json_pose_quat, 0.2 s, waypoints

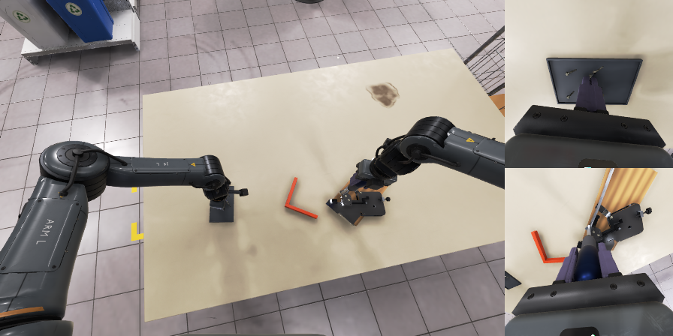R 423 -361 182, 0 -1 -100, -26 -97 1, 35. L 395 119 18, 0 3 -100, -99 16 0, 2. Base. Head 0 69. Camera 216 0 851, 36 0 -93, 0 -100 0
{"right": {"position": [0.423, -0.361, 0.182], "rotation": [0.003, 0.992, -0.129, 0.002], "gripper": 0.035}, "left": {"position": [0.395, 0.119, 0.018], "rotation": [0.009, -0.650, 0.760, 0.010], "gripper": 0.002}, "base": [0.000, 0.000, 0.000], "head": [0.001, 1.201]}

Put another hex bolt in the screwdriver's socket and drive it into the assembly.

{"right": {"position": [0.423, -0.361, 0.179], "rotation": [0.004, 0.992, -0.130, 0.005], "gripper": 0.000}, "left": {"position": [0.395, 0.117, 0.043], "rotation": [-0.006, -0.658, 0.753, -0.022], "gripper": 0.003}, "head": [0.002, 1.201]}
